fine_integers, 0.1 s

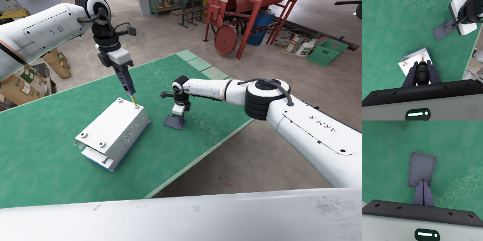R 551 -27 15, -1 0 -100, 93 -36 0, 2. L 570 198 249, 0 -1 -100, -68 -73 0, 30. Base. Camera 143 -4 592, 58 -3 -81, -5 -100 0
55050,-2718,1510,25865,17818,-111,155,56980,19766,24882,29185,-11491,18,2955,0,0,0

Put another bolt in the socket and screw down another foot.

55053,-2724,1505,25870,17818,-134,4,57003,19741,24895,29170,-11482,51,0,-2,8,5
